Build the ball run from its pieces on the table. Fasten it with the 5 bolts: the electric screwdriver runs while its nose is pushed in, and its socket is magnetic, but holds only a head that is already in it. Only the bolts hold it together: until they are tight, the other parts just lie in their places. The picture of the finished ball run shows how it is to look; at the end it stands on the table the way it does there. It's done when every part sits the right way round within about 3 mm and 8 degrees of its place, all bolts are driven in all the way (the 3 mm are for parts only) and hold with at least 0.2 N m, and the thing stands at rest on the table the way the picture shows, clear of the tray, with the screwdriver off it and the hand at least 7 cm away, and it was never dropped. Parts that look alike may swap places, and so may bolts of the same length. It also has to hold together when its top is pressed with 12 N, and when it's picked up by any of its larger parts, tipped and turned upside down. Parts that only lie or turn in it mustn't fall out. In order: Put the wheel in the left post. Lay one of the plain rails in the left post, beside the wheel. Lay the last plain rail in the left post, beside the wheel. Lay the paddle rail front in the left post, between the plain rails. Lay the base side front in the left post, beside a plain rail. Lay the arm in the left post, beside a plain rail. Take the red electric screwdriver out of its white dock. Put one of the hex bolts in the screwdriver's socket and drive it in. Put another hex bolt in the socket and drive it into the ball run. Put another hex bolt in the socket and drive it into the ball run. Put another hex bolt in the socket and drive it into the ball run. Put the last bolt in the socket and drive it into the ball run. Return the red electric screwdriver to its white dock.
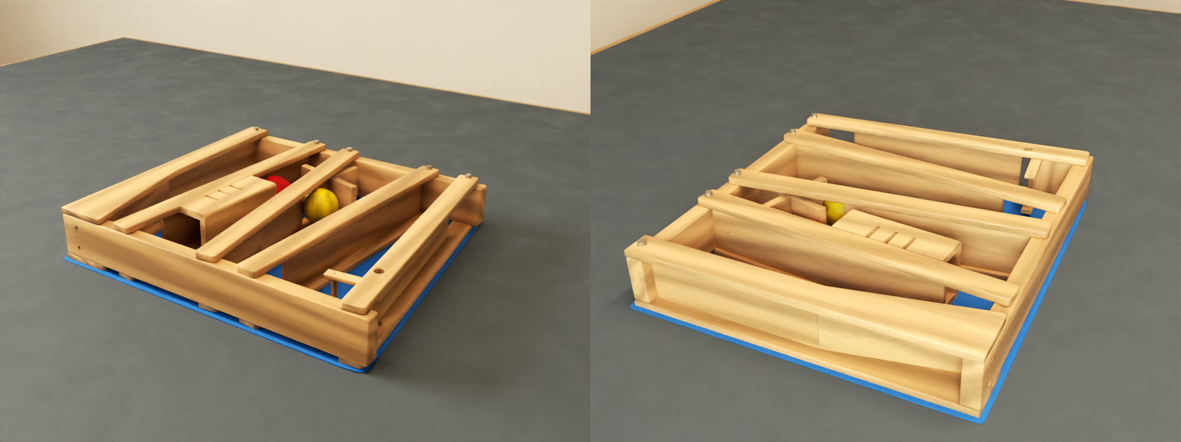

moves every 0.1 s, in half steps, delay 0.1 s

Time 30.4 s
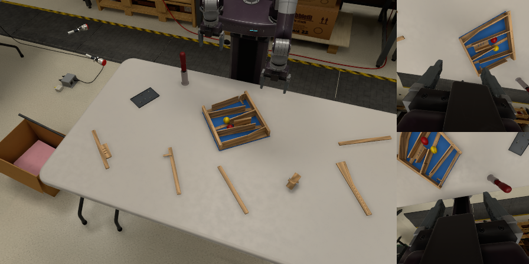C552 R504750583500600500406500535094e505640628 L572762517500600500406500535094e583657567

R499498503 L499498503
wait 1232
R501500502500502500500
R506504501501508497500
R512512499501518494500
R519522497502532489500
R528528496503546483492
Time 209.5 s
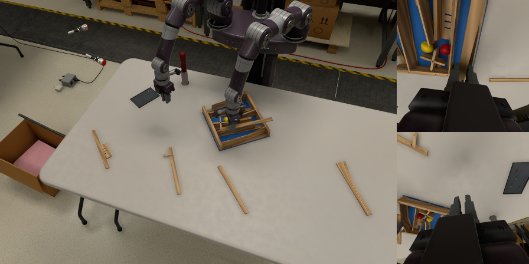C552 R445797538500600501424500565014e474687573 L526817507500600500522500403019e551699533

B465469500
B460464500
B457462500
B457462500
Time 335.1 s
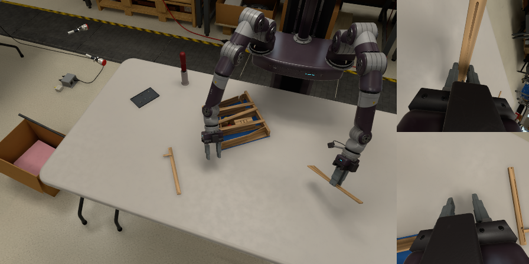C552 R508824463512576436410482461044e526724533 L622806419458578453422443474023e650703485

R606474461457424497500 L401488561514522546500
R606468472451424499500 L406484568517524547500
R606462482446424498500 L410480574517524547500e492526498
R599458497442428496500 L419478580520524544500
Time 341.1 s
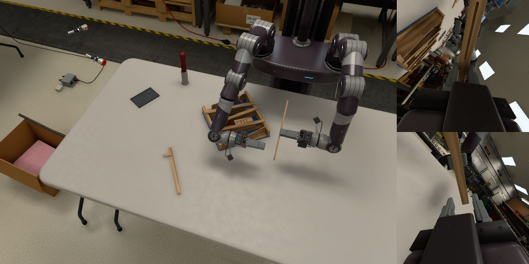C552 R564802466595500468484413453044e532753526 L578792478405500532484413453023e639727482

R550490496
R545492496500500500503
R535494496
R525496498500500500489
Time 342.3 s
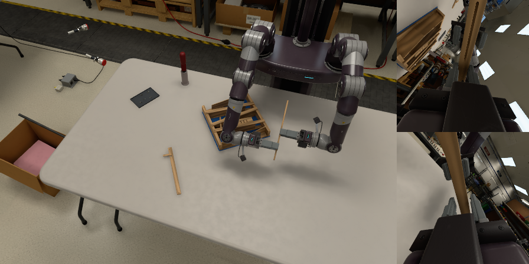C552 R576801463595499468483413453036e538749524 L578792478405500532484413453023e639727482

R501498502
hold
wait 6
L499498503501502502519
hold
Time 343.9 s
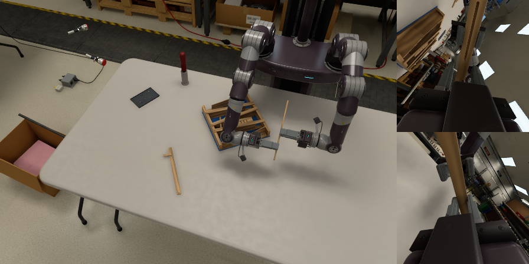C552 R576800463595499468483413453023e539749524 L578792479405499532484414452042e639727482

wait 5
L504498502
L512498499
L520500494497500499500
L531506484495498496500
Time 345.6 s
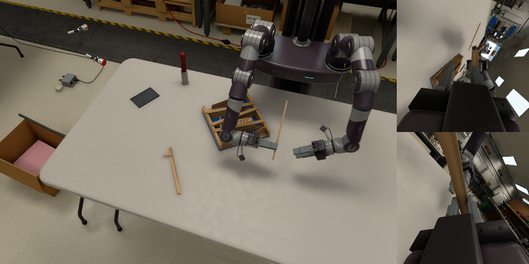C552 R574801464594501467485414452023e538748524 L595808455411545503455412481042e650719482

R504532473519522535500 L577524417465476451500
R507544464524528547500 L585516422468476452500
R503550462528534556500 L592508425469476451500
R492548467529538558500 L595500434475476452500
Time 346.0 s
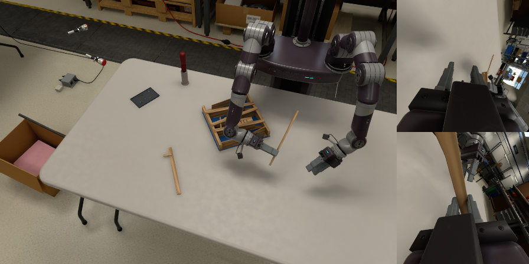C552 R575810456581534453499420440023e544734524 L614815435437572471426433493042e653711484

R478540474526540560500 L599494446479476451500
R462530482522542562500 L605488456486478450500
R450518490521542563500 L608484467490478449500
R445502496516540564500 L610480477493480450500
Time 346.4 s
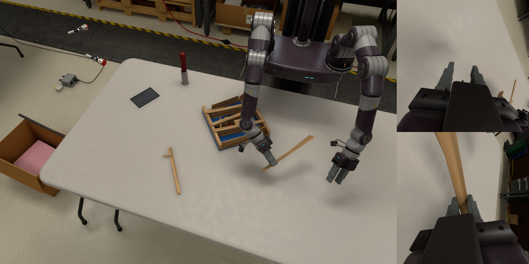C552 R569819451541572444511435425023e555721526 L637814423471583453409461487042e654706488

R443488504513536563500 L610476489497482449500
R456478517514530558500 L607470501504482449500
R478474532519524550500 L599466515512486453500
R508478545526514535500 L581464535523492463500
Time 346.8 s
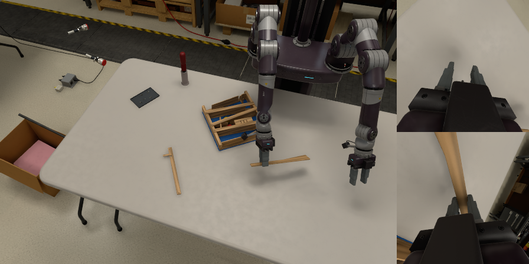C552 R559817452497585447517448416023e563714527 L658810421505587451403492477042e655705493

R537488559533506521500 L557466556537498476500
R560498568538498506500 L524468575547506491500
R577506572542492494500 L493472584550512507500
R588510571540488485500 L465474577548516521500
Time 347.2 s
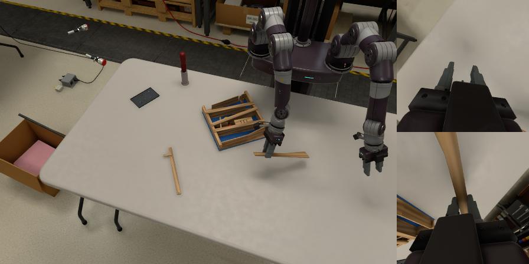C552 R568814465479593471521475405023e576700518 L670802434520595477403516480042e657689489

R590510567534488479500 L449476560538518528500
R583510555529488478500 L453480541524514525500
R569508543523488480500 L465486523513510520500
R548506528515492483500 L481492511
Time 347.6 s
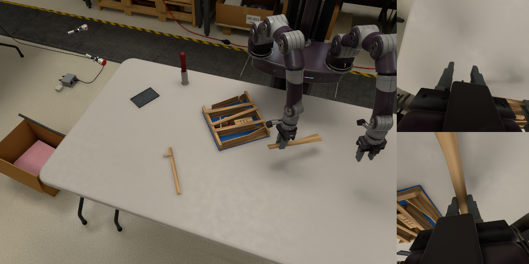C552 R586816478492599493528496404023e582698516 L662797445503600498400503493042e658686490

R529502514508496487500
R513500506504498492500 L494498502501500502500
R504500502 L497498502
R501500502
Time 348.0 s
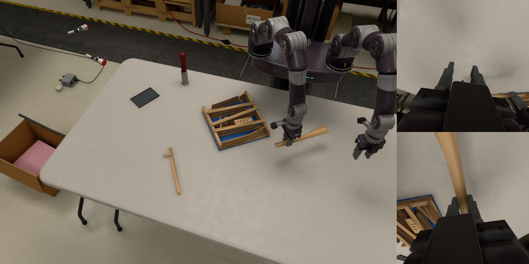C552 R591817481500600499530499405023e583699516 L660797445500600500400500495042e658686490

hold
hold
hold
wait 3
B500498500
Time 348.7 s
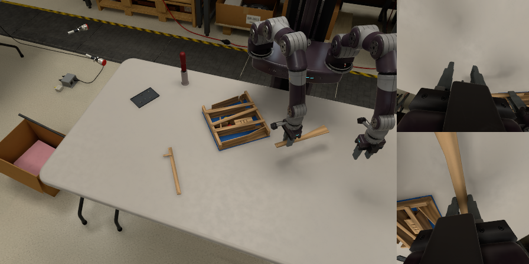C552 R592817481500600499530499405023e583699515 L660797445499600500400499495042e658686490

B501490500
B502478500
B503466500
B504455500
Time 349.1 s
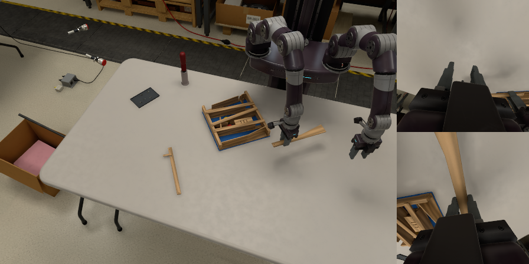C552 R586817482499600499530500405023e578699517 L655797447499600500400499495042e654686491

B505447500
B505441501
B505438501
B506437500
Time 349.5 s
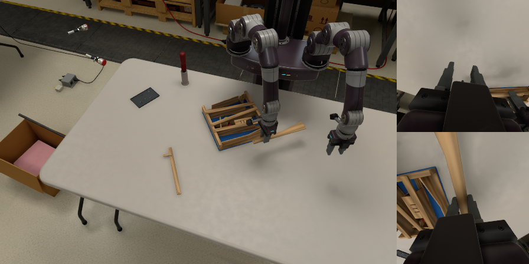C552 R562817488500600499530499405023e556699522 L631797453499600500400499494042e632686497

B506438500
B505442500
B504449500
B504458500
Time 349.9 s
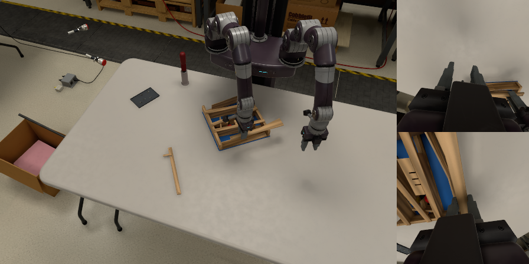C552 R533817495500600499531499405023e525699529 L602797460500600500400500494042e601686504

B503468500
B502480500
B501491500
hold
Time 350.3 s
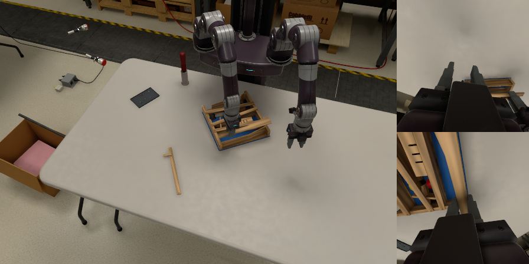C552 R524817497500600499531499405023e516699532 L592797462500600500400500494042e591686507

hold
hold
hold
hold
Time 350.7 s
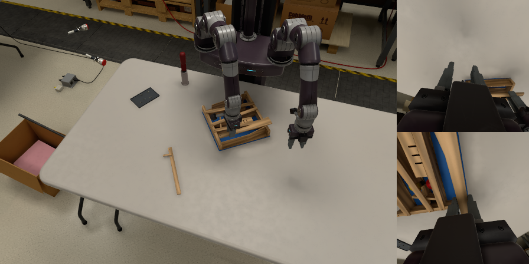C552 R525817497500600499531499405023e516699532 L594797462499600500400499494042e591686507

hold
hold
hold
hold
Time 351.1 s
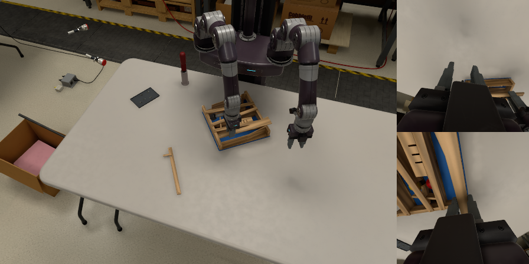C552 R525817497500600499531499405023e516699532 L593797462499600500400499494042e591686507

hold
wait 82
R499504503
R499516503
R499528503
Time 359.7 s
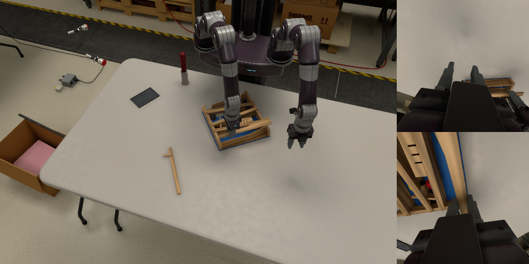C552 R525818497500600499531499405023e516699531 L593797462499600500400499494042e591686507

R501530502
R501526502
R499512503
hold
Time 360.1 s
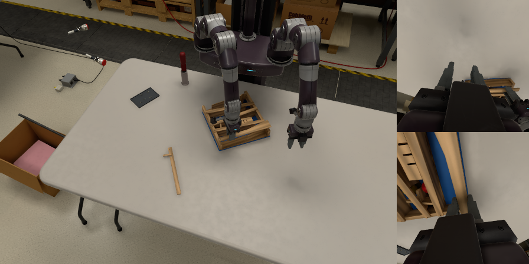C552 R525824497500600500531500405023e517705530 L593797462499600500400499494042e591686507

hold
hold
hold
R500502500503500501500
R500506500504500502500
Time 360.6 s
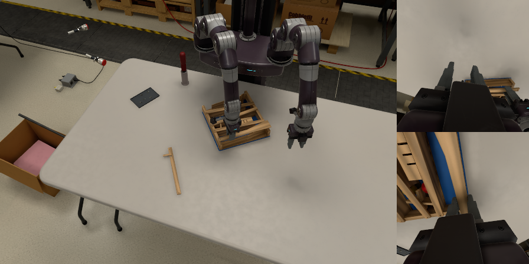C552 R525824497500600500531500405023e517706529 L593797462499600500400499494042e591686507

R501508502507500503500
R499508503507500503500
R498508501506500501500
R498510501504500502500
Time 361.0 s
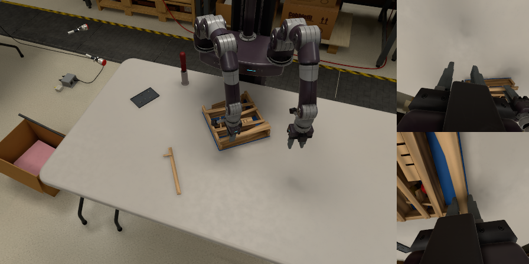C552 R525826497498600504530504405023e517708528 L593797462499600500400499494042e591686507

R499508503504500502500
R499508503506500501500
R499508503
R499510503503500501500
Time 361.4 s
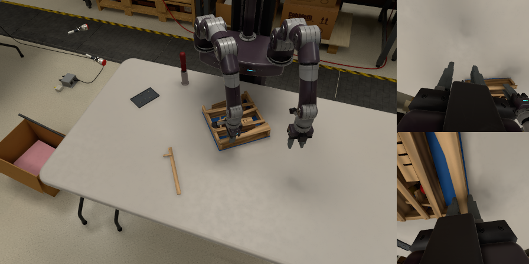C552 R525829497496600508530509405023e518712527 L593797462499600500400499494042e591686507

R498508501
R498506501
hold
R499502506
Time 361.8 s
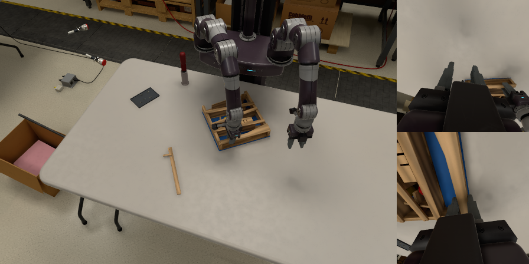C552 R525830497496599509530510405023e518714527 L593797462499600500400499494042e591686507

R497502507
R497502509
R497502509
R497502509
